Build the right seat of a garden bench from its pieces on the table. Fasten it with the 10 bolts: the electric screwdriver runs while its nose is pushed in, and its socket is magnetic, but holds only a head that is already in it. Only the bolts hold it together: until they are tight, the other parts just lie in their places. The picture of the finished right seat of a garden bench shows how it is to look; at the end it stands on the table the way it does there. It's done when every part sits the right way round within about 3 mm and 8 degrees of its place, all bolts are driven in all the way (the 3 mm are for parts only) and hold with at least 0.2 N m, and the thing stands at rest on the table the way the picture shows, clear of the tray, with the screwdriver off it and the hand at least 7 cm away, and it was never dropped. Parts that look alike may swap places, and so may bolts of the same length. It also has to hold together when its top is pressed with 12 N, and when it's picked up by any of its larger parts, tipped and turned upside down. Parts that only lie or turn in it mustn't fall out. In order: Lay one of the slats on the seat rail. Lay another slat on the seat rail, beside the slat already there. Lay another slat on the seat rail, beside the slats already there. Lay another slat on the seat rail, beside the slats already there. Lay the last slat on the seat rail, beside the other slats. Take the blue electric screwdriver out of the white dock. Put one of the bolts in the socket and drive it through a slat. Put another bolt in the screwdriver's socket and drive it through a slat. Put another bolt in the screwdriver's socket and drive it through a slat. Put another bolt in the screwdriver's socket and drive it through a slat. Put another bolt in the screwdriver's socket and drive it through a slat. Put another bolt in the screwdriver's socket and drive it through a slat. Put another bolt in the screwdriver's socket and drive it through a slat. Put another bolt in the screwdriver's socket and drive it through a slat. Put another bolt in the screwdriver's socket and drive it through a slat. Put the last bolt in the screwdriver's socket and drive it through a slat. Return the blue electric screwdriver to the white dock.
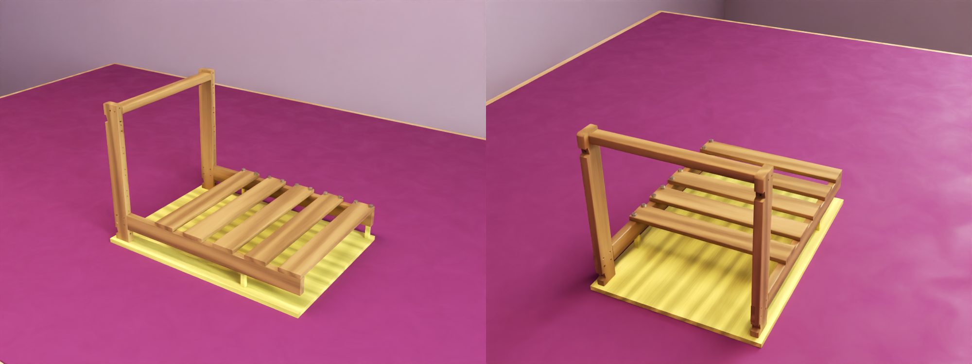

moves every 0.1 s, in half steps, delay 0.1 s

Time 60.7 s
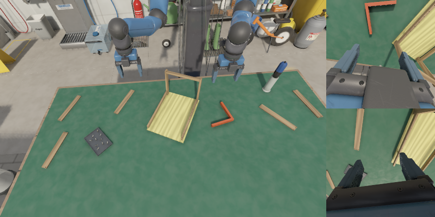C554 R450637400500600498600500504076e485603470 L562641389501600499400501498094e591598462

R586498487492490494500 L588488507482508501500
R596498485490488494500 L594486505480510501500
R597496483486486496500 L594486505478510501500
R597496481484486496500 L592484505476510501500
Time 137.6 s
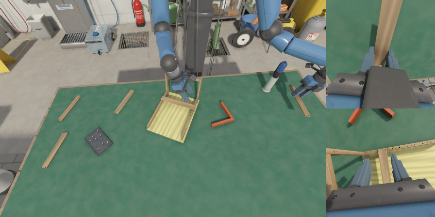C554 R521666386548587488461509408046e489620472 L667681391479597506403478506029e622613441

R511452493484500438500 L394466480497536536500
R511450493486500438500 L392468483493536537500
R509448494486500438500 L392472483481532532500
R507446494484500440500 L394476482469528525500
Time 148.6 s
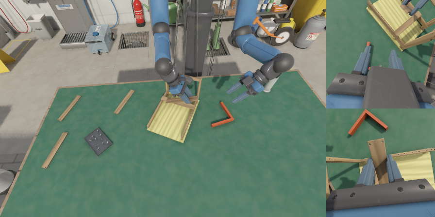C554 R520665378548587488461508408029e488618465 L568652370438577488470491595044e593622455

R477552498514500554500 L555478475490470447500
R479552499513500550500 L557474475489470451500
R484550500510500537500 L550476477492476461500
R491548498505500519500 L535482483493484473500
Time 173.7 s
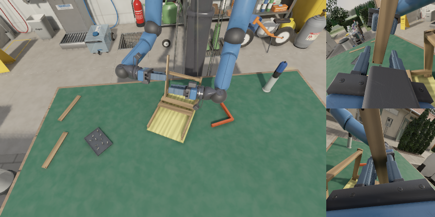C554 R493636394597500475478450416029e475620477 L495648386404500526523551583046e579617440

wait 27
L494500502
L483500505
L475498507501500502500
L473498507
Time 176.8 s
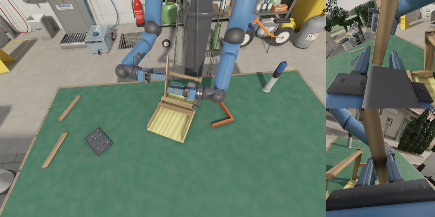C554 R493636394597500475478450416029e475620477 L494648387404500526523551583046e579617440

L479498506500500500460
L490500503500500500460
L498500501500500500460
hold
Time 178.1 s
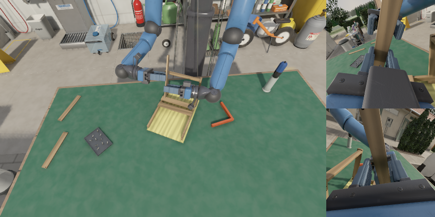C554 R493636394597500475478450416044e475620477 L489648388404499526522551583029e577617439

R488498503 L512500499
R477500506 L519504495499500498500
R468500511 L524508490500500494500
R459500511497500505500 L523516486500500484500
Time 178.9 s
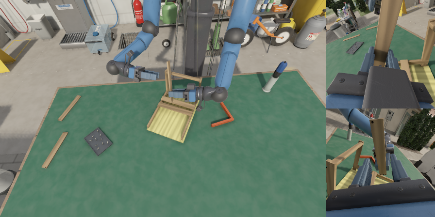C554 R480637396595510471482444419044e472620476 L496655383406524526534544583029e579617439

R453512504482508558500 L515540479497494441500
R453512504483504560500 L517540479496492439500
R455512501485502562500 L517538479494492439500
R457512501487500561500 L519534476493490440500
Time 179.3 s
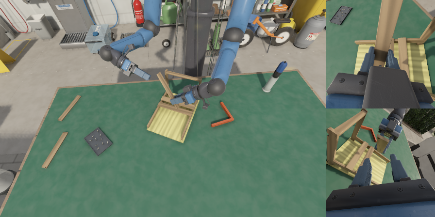C554 R470640397581545462506430428044e473621480 L499664378425563520546527584029e577617438

R455510503492496562500 L521534476493488440500
R454508506493494562500 L523532475491488440500
R454506506495492561500 L524534475491488440500
R453506504498490563500 L524536475489488443500
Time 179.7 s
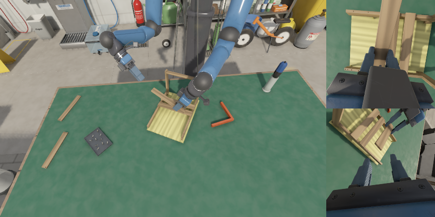C554 R460642397553574459540436434044e476621482 L504672373460591511547511588029e570614435

R449506503502490562500 L523536475488488447500
R446504506506488561500 L520536480489490459500
R442502507507488560500 L513538488494494479500
R448502505507490550500 L507538494498498492500
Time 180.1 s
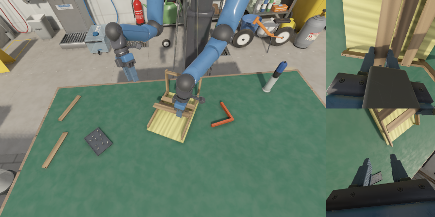C554 R448644398517591463570462439044e478622483 L509680368496600501541501591029e560608429

R464500505507492533500 L503530495
R480500503505496519500 L502520499
R492500500503498510500 L500508500
R498500501
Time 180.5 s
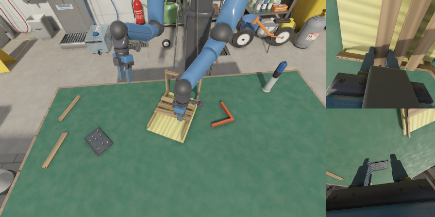C554 R440644399493594467581486443044e479622483 L509686367499600500540500591029e557605427

hold
hold
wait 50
L500502500
L500508500
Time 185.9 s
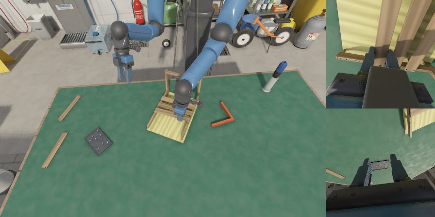C554 R440644399492594468581487443044e479622483 L509687367499600500540500592029e558605427

L500516500
L498516501
L498514501
L499512498
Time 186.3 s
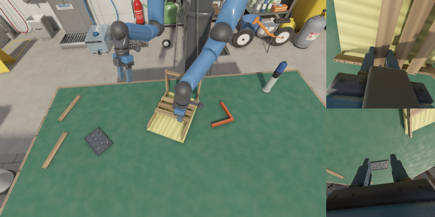C554 R440644399492594468581488443044e479622483 L509690367499600501540500591029e557605426

L499512498
L502514499499502498500
L502518499499504496500
hold
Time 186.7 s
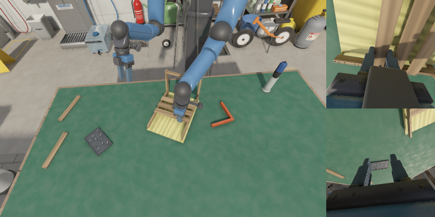C554 R440644400492594467581487443044e479622483 L509690367500600500541500591029e556603425

hold
hold
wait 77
L502516499
L502508499499502498500
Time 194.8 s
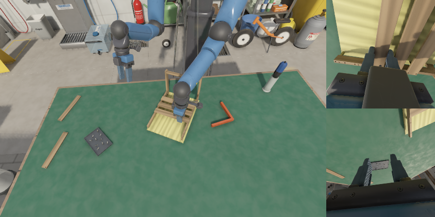C554 R440644400492594467581487443044e479622483 L509690367501600500541500591029e555603424

L502502499499500498515
L502500499499500498509
R500500500
hold
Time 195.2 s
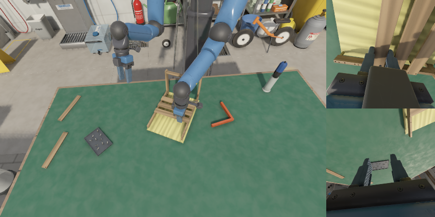C554 R439644399492594468581487443044e479622482 L509690367501600500541500591030e556604425

hold
hold
L500498500
L498492501
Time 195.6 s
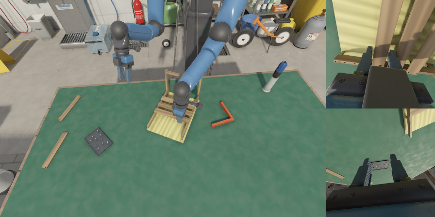C554 R440644399492594468581487443044e479622483 L509690367502600499541500591038e556604425

L501482502
L501472502
L502464499
L508456498500498500500
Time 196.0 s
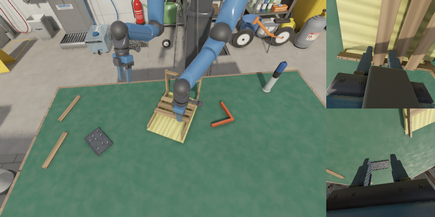C554 R440644399492594468581487443044e479622483 L509685367502600499541500591038e557605427

L519450495498492501500
L541452489494482502500
L562452486490472503500
L572448483489462505500
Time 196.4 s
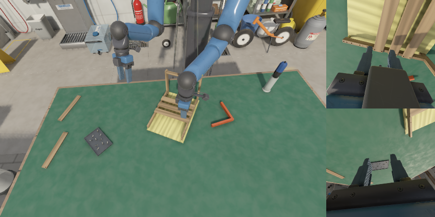C554 R439644399492594468581487443044e479622483 L515675365501600496532504595038e562609430

L575444480486456508500
L577444480484452510500
L579444477484450510500
L578446475485448512500
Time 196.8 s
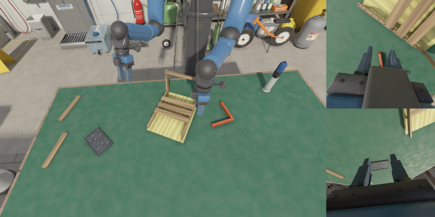C554 R440644399492594468581487443044e479622483 L532662361497599484499516599038e572615438

L579446477486448516500
L579446477486448518500
L577448480486452518500
L577448480488456518500
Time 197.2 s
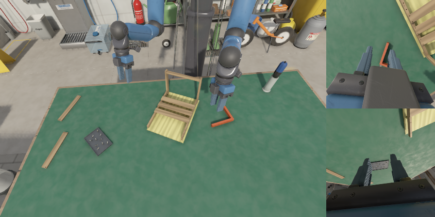C554 R440644399492594468581487443044e479622483 L549650356493596472459523588038e580618443

L575448480490460517500
L566454483491466515500
L554464486493474512500
L537474490496484507500
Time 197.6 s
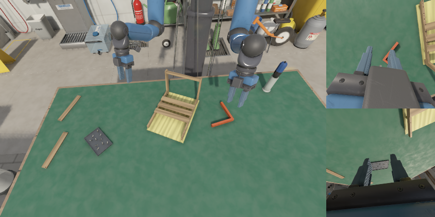C554 R440644399492594468581487443044e479622483 L565640352491592462433522571038e585619445

L521482494499492502500
L510490497
hold
hold
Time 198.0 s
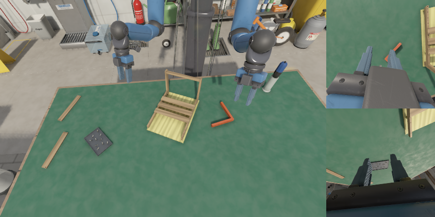C554 R440644399492594468581487443044e479622483 L569636351491591460429522567038e587619444

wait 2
B500498501
B501493504
B501486509
B501478514
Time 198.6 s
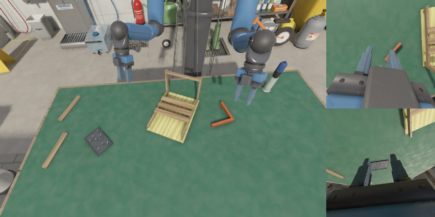C554 R439644399492594468581488443044e478622482 L569636351491591460428521566038e586619444

B502471519
B503464523
B503459527
B504453530
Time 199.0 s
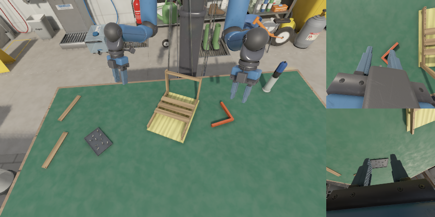C554 R433644395494594467584488448044e467622481 L565636355493591460425522562038e577619449

B504449533
B505445536
B505442538
B505440539
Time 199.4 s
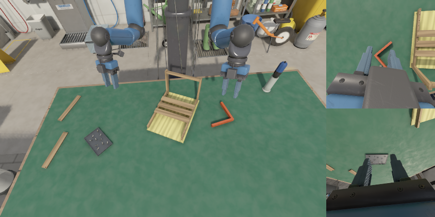C554 R422644388497594467589488457044e448622477 L558636361497591459419522554038e560619456

B505439540
B506439540
B506439539
B505441538
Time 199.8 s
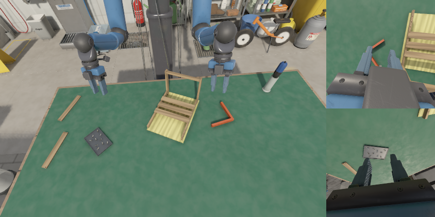C554 R410644378501594467594487468044e425622469 L548636368502591459413522544038e538619462

B505443537
B505447535
B504452532
B503456529
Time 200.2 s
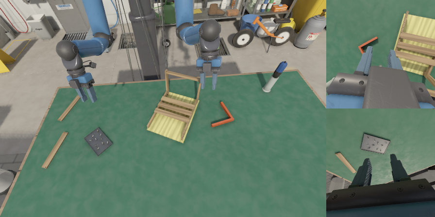C554 R399644367505594467597487479044e404622459 L537636373507591460408522534038e518619465

B503462525
B503468521
B502475516
B501482511
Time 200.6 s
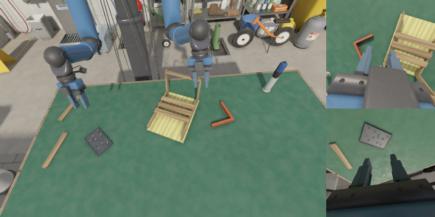C554 R393644359508594468598487487044e391622451 L531636375510591461406522526038e504619466

B500490507
hold
hold
hold
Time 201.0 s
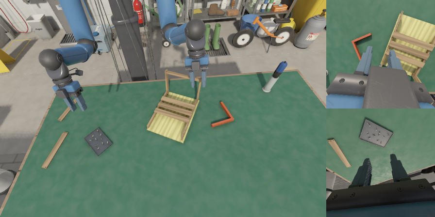C554 R392644356509594468599487489044e387622449 L528636376511591461405522524038e500619466

hold
hold
hold
hold
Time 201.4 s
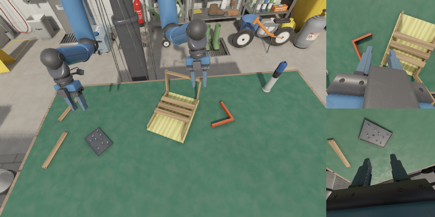C554 R392644357508594468599488489044e387622449 L529636376511591461405522524038e500619466

hold
hold
hold
hold
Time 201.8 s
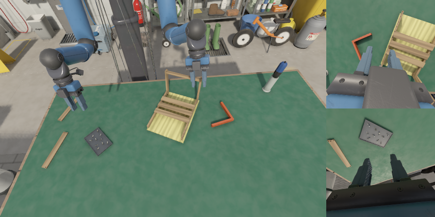C554 R392644357508594468599487489044e387622449 L529636376511591461405522524038e500619466

R498504500 L498504500
R498518500e500518500 L498516500e500518500
R500534500e500536500 L500532500e500536498
R502544500e500550498 L502546500e500550498
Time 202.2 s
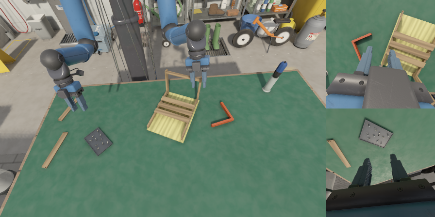C554 R392646357508594468599487489044e387623449 L529638376511591461405522524038e500621467

R502550500e500556498 L502552500e500556500
R500558500e500562498 L500558500e500562498
R500554500e500564498 L500554500e501564496
R500546502e499562496 L500546502e501562494
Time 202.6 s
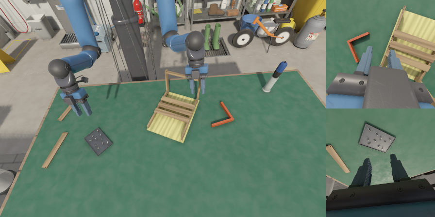C554 R392657357508594468599488489044e387633449 L529650376511591461405522524038e499631467

R500534502e500554494 L500534502e502552492
R500520500e500538494 L500520500e502536492
hold
L500498500
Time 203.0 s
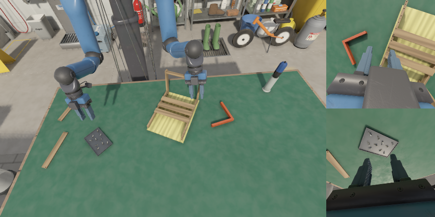C554 R392665357508594468599487489044e387643449 L529658376511591461405522524038e500640467

hold
hold
R500500502
hold
